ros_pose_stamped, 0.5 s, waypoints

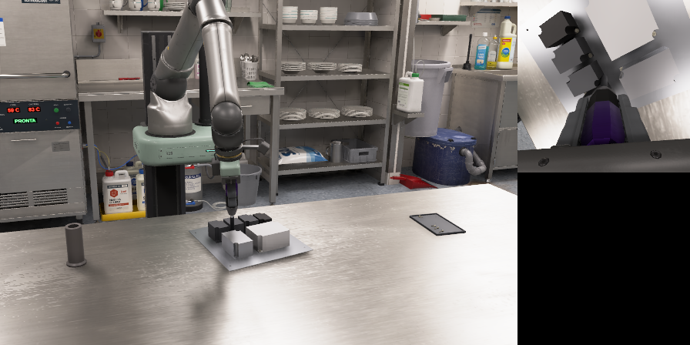R 511 75 137, -19 12 -98, 95 -24 -21, 31. Base. Camera 1755 -285 595, -90 31 -29, 32 95 2
pose: {position: {x: 0.5115, y: 0.0755, z: 0.1374}, orientation: {x: -0.786, y: -0.609, z: 0.040, w: 0.104}}
gripper: {position: 0.0307}
base: {forward: 0.0000, left: 0.0000, turn_left: 0.000}

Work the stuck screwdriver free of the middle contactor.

pose: {position: {x: 0.5109, y: 0.0664, z: 0.1244}, orientation: {x: -0.788, y: -0.599, z: 0.027, w: 0.139}}
gripper: {position: 0.0011}
base: {forward: 0.0000, left: -0.0001, turn_left: 0.000}
